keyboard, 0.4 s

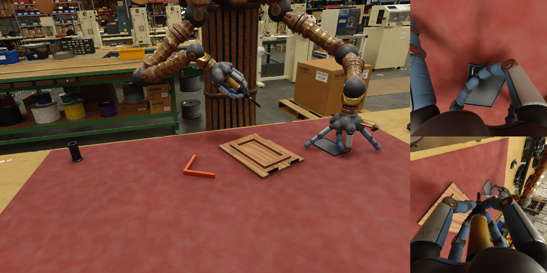R 157 347 1153, 75 66 -8, 40 -54 -74, 24, tips 0 -21 178, 23 0 178, 1 22 177, -20 2 178. L 581 585 982, 0 100 0, -18 0 -98, 6, tips 0 13 162, 146 0 158, 0 -13 163, -146 0 157. Base. Camera 589, -2 44 90, 100 5 0

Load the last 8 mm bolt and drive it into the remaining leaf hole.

R> x15 index 1 1 1 middle -1 0 0 L> x6 thumb 0 -4 -1 middle 0 5 0
